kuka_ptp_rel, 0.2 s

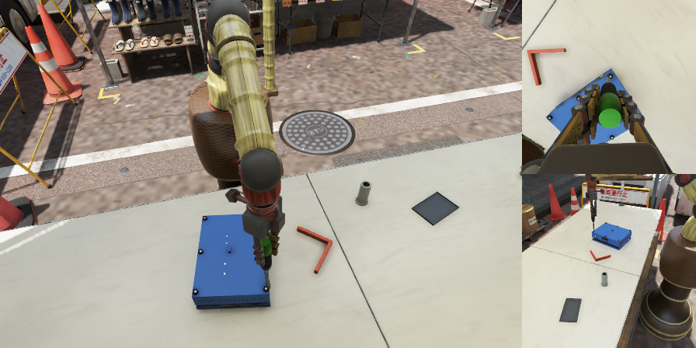R joints 1 44 11 60 0 63 -48, 799 -22 265, 3 -1 -100, 73 -69 3, 30. Torso joints 260. Base. Camera 1221 -98 961, -70 13 -70, 22 98 -4

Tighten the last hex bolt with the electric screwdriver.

PTP_REL {A1 -0.72, A2 -7.22, A3 2.81, A4 7.99, A5 -0.04, A6 -3.58, A7 0.75}
GRIP(0.0)
SET_torso({t1 -6.2})
